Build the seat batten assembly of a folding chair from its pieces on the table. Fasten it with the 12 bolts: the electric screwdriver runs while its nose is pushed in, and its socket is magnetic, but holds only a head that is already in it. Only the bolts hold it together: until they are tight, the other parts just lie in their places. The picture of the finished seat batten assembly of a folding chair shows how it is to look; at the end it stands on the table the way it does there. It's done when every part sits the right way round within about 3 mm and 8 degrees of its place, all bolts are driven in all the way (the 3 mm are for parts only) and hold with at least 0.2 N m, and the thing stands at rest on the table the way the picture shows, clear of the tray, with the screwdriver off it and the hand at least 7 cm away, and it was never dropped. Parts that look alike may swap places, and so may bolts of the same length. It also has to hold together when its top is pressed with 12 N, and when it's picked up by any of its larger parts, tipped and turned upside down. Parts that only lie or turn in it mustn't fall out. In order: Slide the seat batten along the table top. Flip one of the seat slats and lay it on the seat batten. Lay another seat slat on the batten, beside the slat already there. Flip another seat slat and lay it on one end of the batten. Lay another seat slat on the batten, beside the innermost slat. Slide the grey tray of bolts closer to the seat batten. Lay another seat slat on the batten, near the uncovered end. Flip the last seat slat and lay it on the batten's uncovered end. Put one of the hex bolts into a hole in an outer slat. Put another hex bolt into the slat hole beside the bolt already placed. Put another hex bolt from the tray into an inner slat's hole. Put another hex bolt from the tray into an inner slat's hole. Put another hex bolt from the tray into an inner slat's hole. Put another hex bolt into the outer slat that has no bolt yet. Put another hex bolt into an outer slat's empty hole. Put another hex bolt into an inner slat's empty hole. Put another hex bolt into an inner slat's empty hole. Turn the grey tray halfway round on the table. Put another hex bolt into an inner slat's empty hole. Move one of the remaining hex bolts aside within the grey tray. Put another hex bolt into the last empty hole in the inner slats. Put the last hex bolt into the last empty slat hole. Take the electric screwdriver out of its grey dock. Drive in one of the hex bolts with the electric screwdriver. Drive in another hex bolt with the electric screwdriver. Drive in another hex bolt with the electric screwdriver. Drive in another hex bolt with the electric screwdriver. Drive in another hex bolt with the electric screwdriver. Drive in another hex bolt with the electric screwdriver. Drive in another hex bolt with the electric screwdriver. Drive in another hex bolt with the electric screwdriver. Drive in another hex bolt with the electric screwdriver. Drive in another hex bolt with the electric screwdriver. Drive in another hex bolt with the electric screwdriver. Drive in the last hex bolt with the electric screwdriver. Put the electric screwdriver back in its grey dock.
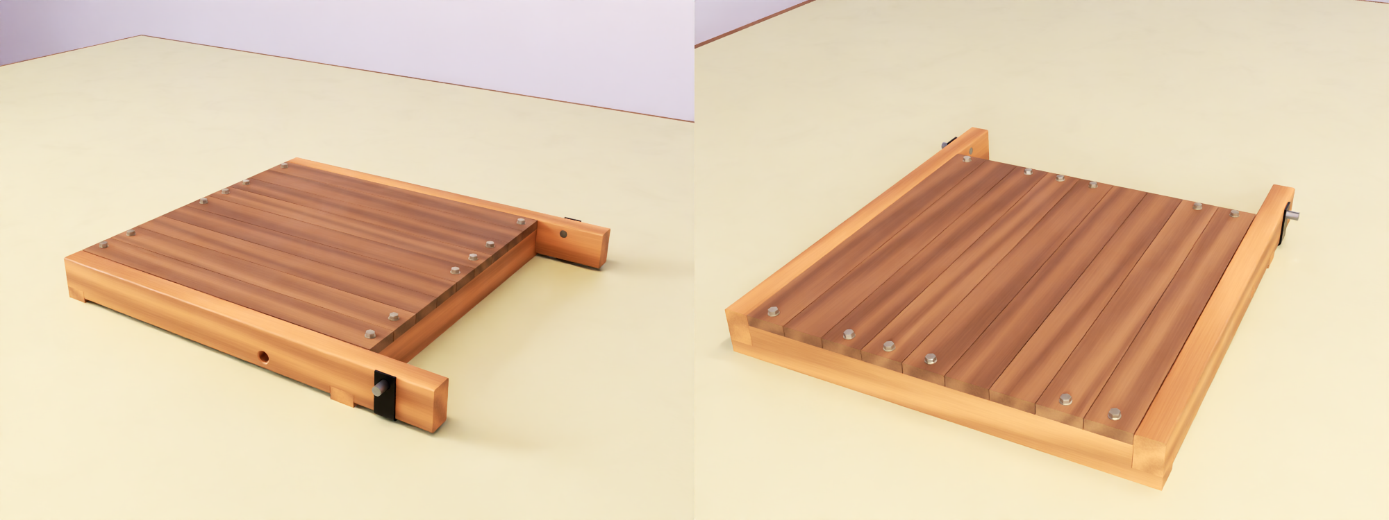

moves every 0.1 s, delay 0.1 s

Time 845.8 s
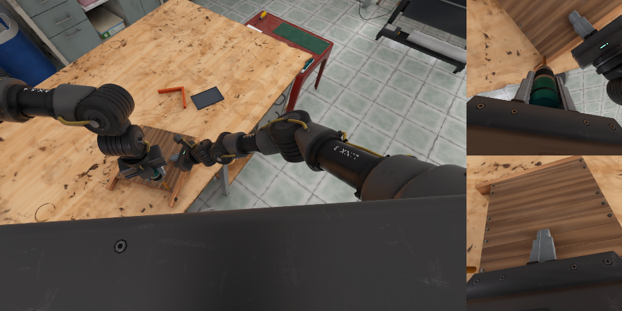C565 R435689336425563520526500596000e536606312 L437653304500600499592500540035e379568310

hold
hold
hold
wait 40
R502507500499500498514 L499498502
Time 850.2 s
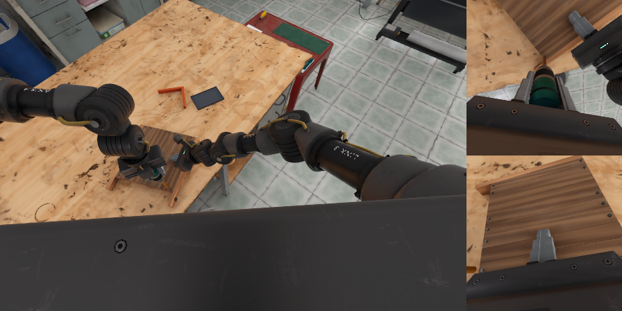C565 R435689336425563520526500596000e536606312 L437653304500600499592500540035e379568310

R502504500499500498511 L496495504500501500500e497491500
R504499500499500498528 L491490508500503500500e493481498
R508490500499502498500 L484486514500505500500e487470496
R514482500497504498528 L477483520500507500500e483462493
